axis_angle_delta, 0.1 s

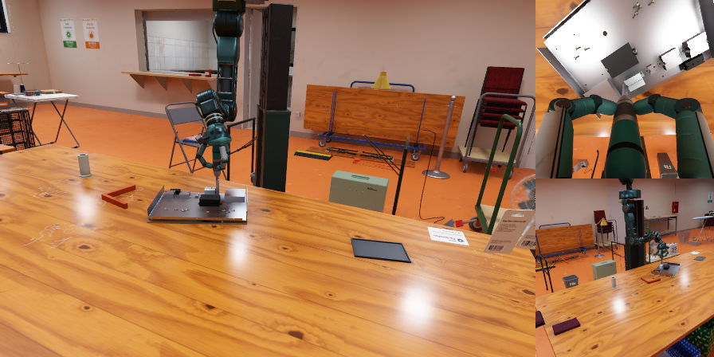R 146 360 125, -1 2 -100, 36 -93 -2, 24, tips 0 -20 136, 18 11 136, -17 10 136. Base. Camera 199 1485 494, -19 -92 -34, -98 19 5

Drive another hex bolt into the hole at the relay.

position: 0.0 0.0 -0.1; rotation: 0.13 -0.99 0.01 0.2; gripper: 0.9; thumb: 0.0 1.5 -0.9; index: -1.6 -1.7 -1.6; middle: 1.0 -1.6 -1.1
base: 0.0 0.0 0.0
